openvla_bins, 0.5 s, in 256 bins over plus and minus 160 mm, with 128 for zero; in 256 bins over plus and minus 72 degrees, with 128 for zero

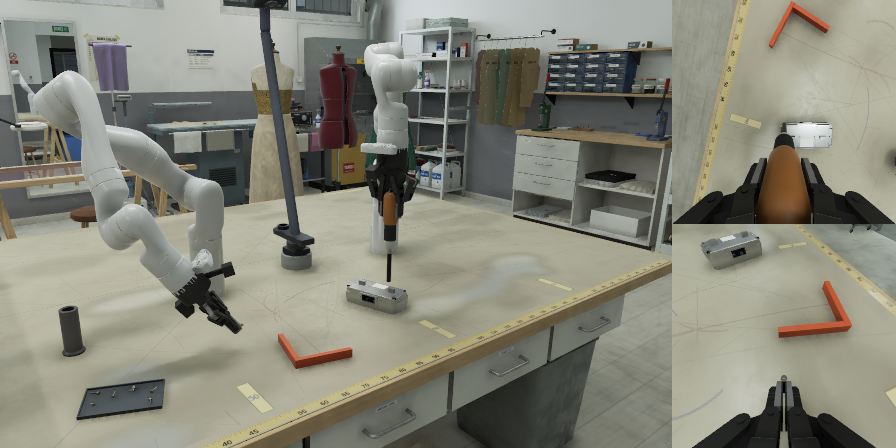R -235 222 1199, 61 70 37, 28 25 -93, 2. L 134 -40 1309, 0 97 26, -80 -15 58, 36. Camera 599, 0 -96 -27

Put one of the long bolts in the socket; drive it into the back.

186 112 192 140 110 96 0 107 126 134 128 135 130 59
